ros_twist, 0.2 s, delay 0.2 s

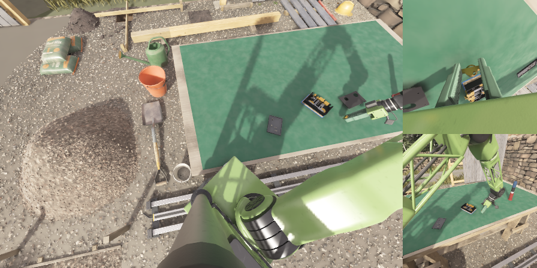R 824 -80 26, -35 32 -88, -93 -8 35, 33. Base. Camera -21 235 713, 25 26 -93, 72 -69 0

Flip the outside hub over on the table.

twist: {linear: {x: 0.042, y: 0.007, z: -0.036}, angular: {x: 0.40, y: -0.55, z: 0.29}}
gripper: {position: 0.001}
cmd_vel: {linear: {x: 0.000, y: 0.000}, angular: {z: 0.00}}
